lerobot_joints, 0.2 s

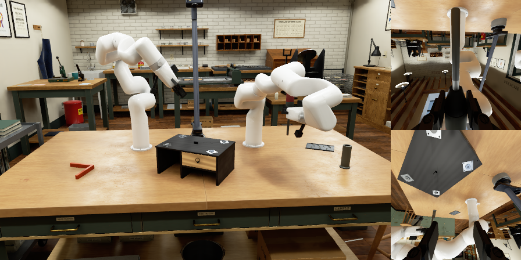R joints 58 -31 -31 127 21 73 99, 356 -95 372, -17 57 -80, -96 -28 1, 60. L joints 1 56 -20 52 -3 161 -20, 428 403 290, -99 -16 -3, 16 -99 1, 36. Camera 1756 -84 585, -96 4 -27, 5 100 -1
{"right_j1.pos": 58.1, "right_j2.pos": -31.1, "right_j3.pos": -31.2, "right_j4.pos": 126.5, "right_j5.pos": 21.1, "right_j6.pos": 72.9, "right_j7.pos": 98.7, "right_grip.pos": 67, "left_j1.pos": 0.7, "left_j2.pos": 55.9, "left_j3.pos": -20.1, "left_j4.pos": 52.2, "left_j5.pos": -3.1, "left_j6.pos": 161.2, "left_j7.pos": -19.8, "left_grip.pos": 40}

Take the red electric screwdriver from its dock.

{"right_j1.pos": 61.5, "right_j2.pos": -30.6, "right_j3.pos": -23.6, "right_j4.pos": 124.3, "right_j5.pos": 15.4, "right_j6.pos": 73.1, "right_j7.pos": 97.2, "right_grip.pos": 67, "left_j1.pos": 3.8, "left_j2.pos": 56.3, "left_j3.pos": -26.8, "left_j4.pos": 52.4, "left_j5.pos": 17.1, "left_j6.pos": 163.5, "left_j7.pos": -5.9, "left_grip.pos": 0}
